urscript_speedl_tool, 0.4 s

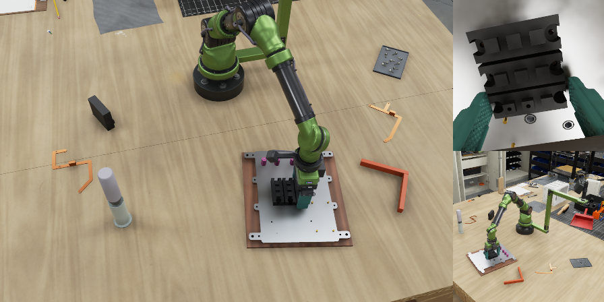R 203 997 631, 0 100 0, -3 0 100, 85. Camera 1033, 0 79 61, 100 0 0

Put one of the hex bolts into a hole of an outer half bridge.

speedl(in_tool([-0.015, 0.023, -0.084, 0.00, 0.00, 0.00]), a=5)
rq_move(23)
